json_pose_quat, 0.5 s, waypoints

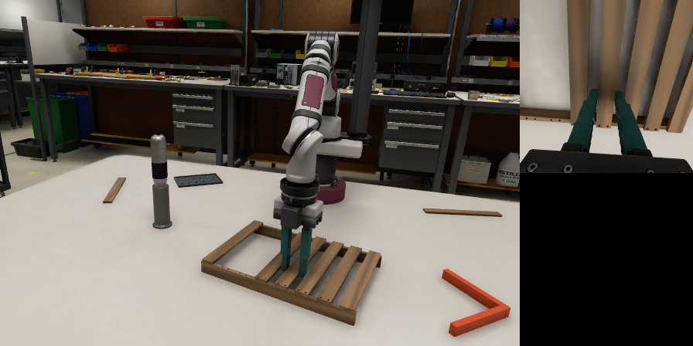R 500 29 38, 0 0 -100, 21 98 0, 24. Camera 1126 136 428, -91 -27 -31, -29 96 3
{"arm": {"position": [0.500, 0.029, 0.038], "rotation": [0.000, 0.104, 0.995, 0.001], "gripper": 0.024}}

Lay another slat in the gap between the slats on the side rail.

{"arm": {"position": [0.500, 0.028, 0.038], "rotation": [0.001, 0.104, 0.995, 0.001], "gripper": 0.039}}
